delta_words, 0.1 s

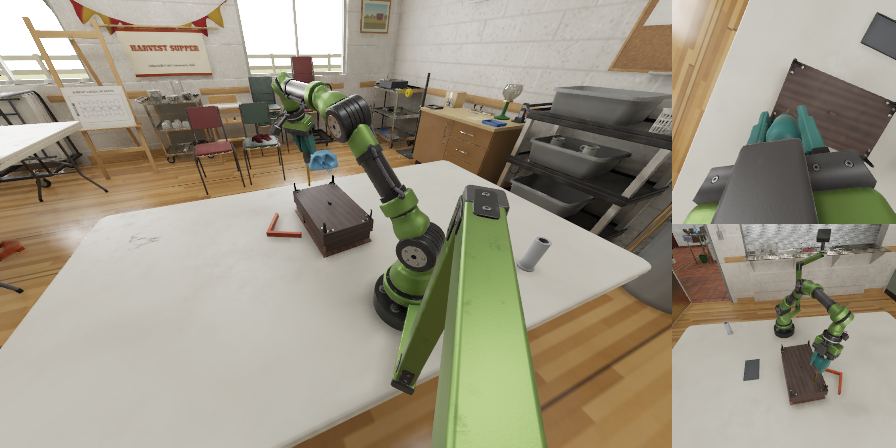R -105 283 832, 19 93 32, 85 0 -52, 39. Camera 561, 0 60 80, 100 0 0

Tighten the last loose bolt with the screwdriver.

R left 29 down 2 near 15 ccw 6 close 39
